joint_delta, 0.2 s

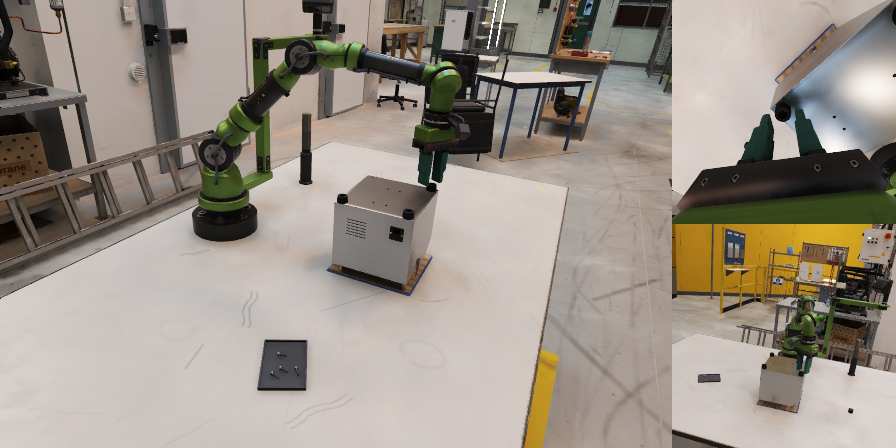R joints -23 37 -13 62 -142 -97 71, 500 142 207, 0 0 -100, -50 -87 -1, 32. Camera 752 -830 563, -40 80 -45, 88 47 5

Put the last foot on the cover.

R487462507526491525452505
